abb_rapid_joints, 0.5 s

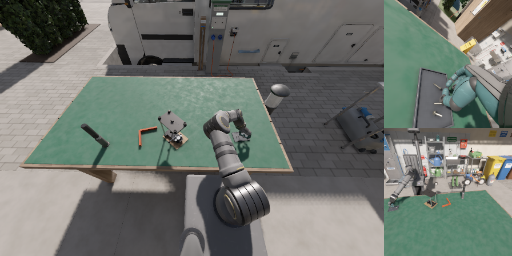R joints -20 82 -51 74 23 55 102, 487 -194 19, 0 0 -100, -48 -87 0, 0, tips 14 30 91, 15 49 92, 5 36 62. Torso joints 594. Base. Head 1 55. Camera 12 160 796, 57 1 -82, 2 -100 0
MoveAbsJ [-20.2,82.2,-51.0,73.5,23.0,55.0,101.6], vmax, fine, tool0;
g_MoveTo 0.0;
Set_thumb [14.4,29.9,90.7];
Set_index [15.2,48.7,91.7];
Set_middle [5.5,36.3,62.5];
Set_torso [594.1];
Set_base [0.0,0.0,0.0];
Set_head [1.1,54.9];

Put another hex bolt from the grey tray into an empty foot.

MoveAbsJ [-18.8,84.7,-50.2,70.9,22.7,52.4,100.3], vmax, fine, tool0;
Set_thumb [14.1,30.2,90.9];
Set_index [14.9,48.4,91.7];
Set_middle [5.5,36.3,61.9];
Set_base [-0.1,-0.3,0.0];
